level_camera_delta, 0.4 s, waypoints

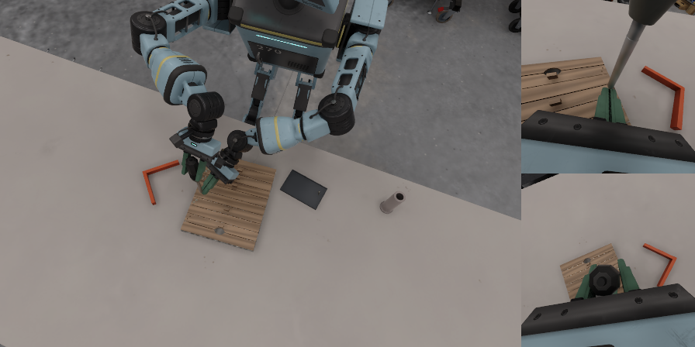R -159 811 384, -25 84 -49, -89 0 45, 35. L -145 984 403, -58 57 -59, -72 -1 69, 2. Base. Camera 1811, 4 90 43, 100 -5 0

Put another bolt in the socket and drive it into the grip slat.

R500499500500500500465 L501498499500500500498 B500500500
